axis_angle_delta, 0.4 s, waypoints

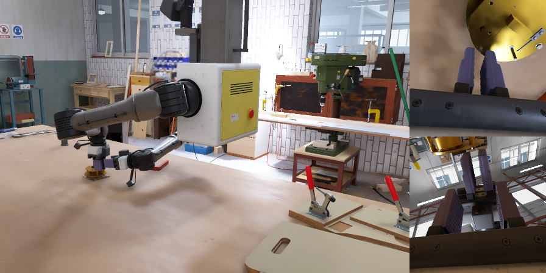R 503 105 94, 95 29 -14, -29 96 0, 46. L 558 122 62, -1 0 -100, 29 -96 0, 12. Base. Camera -716 1106 557, 56 -80 -22, -81 -58 1

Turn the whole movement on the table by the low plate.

right position: 0.0 0.0 -0.1; rotation: -0.86 -0.31 -0.41 0.1
left position: 0.0 0.0 1.9; rotation: 0.45 0.80 0.40 0.2; gripper: 1.4
base: 0.0 0.0 0.0
